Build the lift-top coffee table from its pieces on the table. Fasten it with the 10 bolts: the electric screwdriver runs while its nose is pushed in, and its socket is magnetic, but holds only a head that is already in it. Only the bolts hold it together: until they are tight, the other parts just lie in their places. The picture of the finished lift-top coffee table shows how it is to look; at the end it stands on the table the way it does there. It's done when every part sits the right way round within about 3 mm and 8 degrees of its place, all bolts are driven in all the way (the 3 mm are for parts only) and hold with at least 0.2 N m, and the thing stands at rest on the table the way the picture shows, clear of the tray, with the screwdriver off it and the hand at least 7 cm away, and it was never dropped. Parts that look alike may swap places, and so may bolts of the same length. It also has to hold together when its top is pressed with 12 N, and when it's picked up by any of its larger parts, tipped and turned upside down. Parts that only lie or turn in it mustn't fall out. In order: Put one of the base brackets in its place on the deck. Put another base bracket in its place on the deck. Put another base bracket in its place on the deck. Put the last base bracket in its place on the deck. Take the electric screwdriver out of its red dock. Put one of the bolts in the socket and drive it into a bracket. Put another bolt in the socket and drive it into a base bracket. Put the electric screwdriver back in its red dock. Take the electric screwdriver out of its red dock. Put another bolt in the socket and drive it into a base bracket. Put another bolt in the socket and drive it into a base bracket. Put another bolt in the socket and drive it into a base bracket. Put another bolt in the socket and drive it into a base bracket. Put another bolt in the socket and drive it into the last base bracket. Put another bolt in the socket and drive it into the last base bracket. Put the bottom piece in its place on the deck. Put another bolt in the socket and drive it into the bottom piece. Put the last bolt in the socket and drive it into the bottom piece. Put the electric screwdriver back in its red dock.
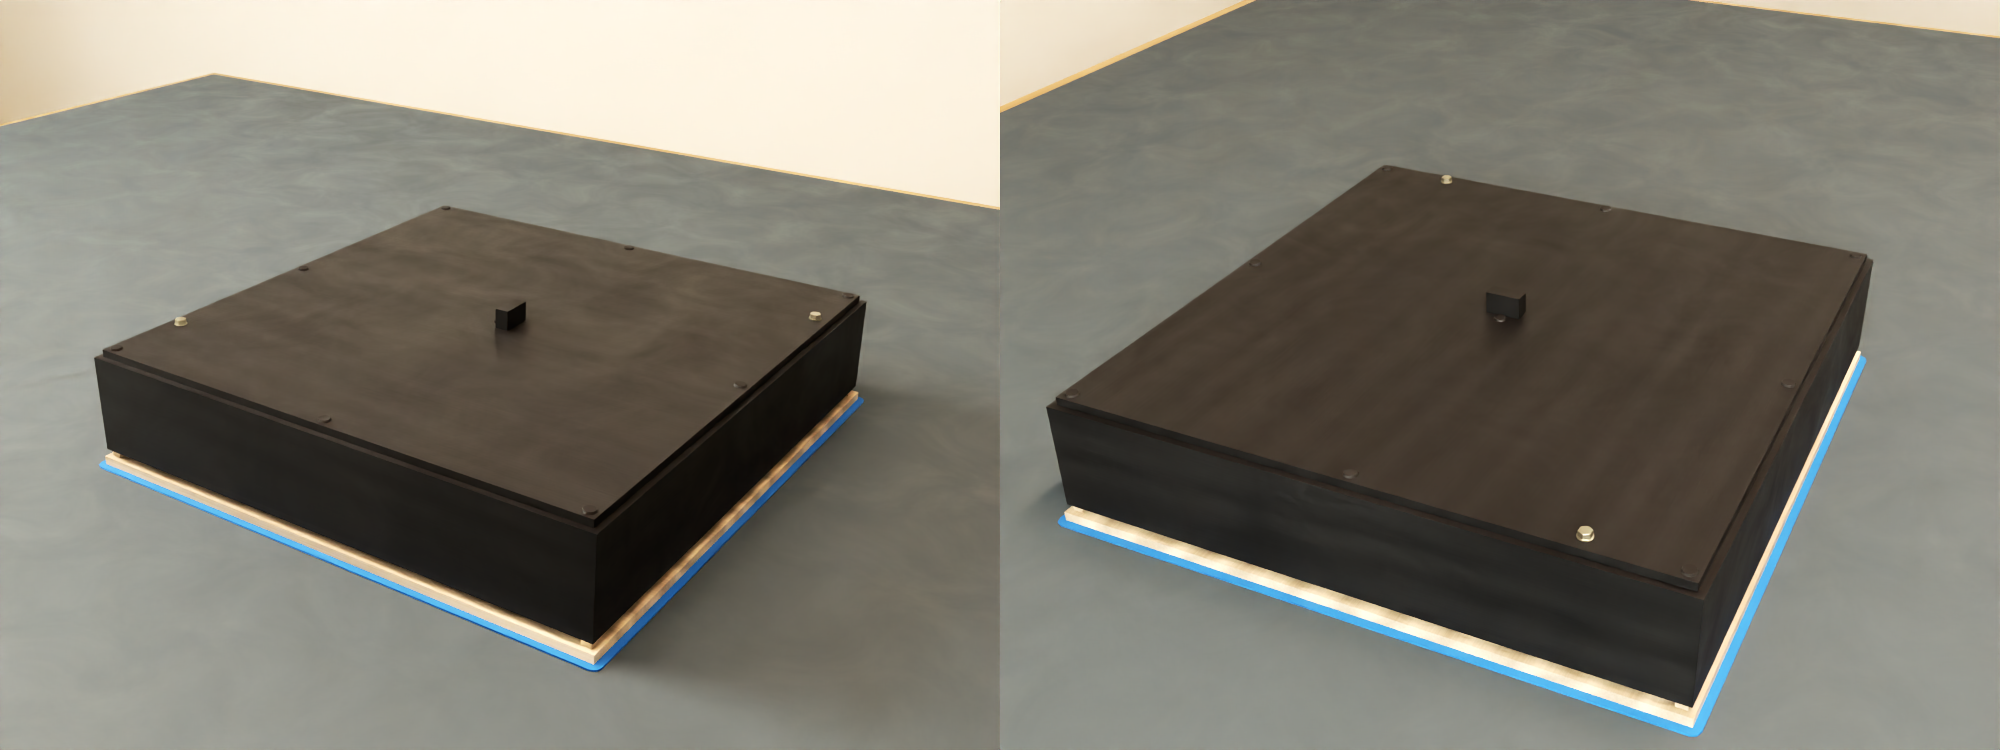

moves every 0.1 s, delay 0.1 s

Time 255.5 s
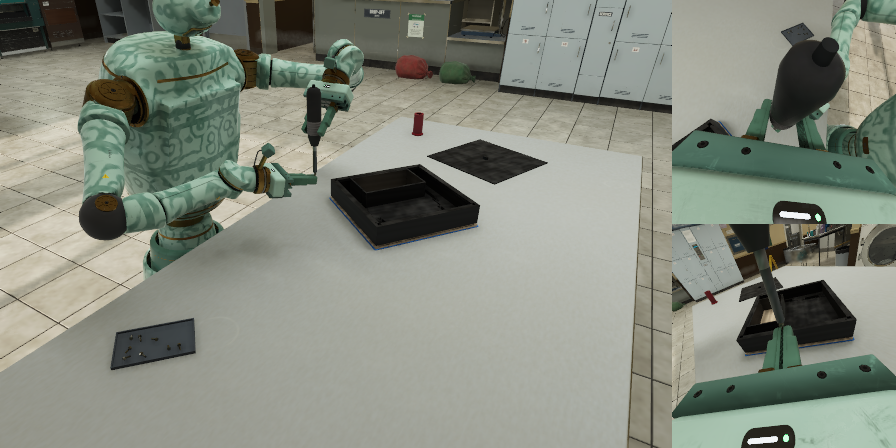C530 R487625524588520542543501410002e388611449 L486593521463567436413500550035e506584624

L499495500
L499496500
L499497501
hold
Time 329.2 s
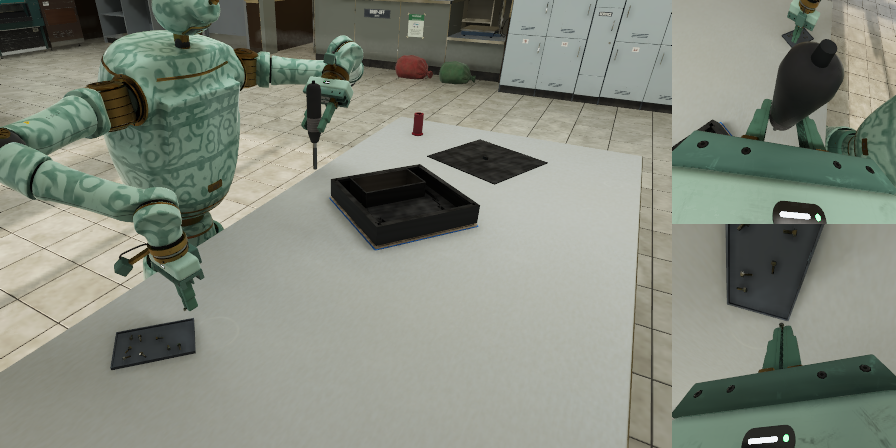C530 R430651433514599505424507565002e353575440 L486591522463566435413500549035e506581626

R519491537498468482500
R519491538496468481500
R519491538494468480500
R519490538492469480500
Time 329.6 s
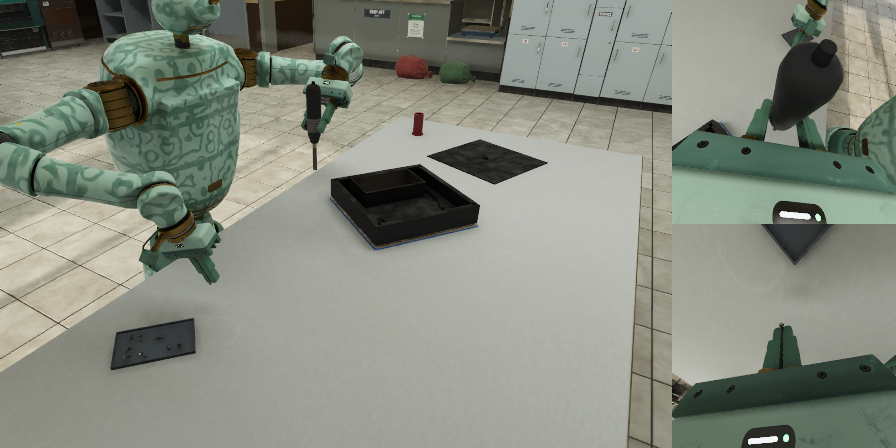C530 R437647447532594511408528528002e349576441 L486591522464566435413500549035e506581626

R519490538490469479500 L500499500
R519490538488470478500
R518490538487471478500e503500499
R518489538485472477500 Le501504499
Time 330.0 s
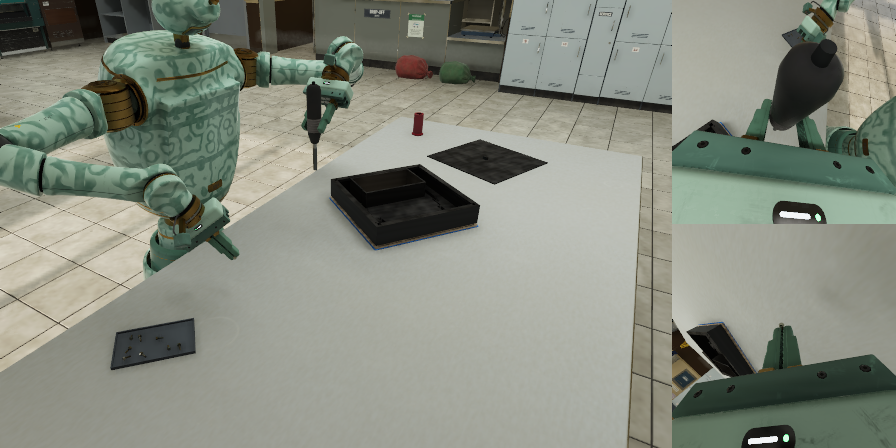C530 R446642466554582520423558473002e348578442 L486591522464566435413500549035e506581626

R519489539484473476500e510503497
R519490538483475476500
R518488538482476475500
R517489538481477474500
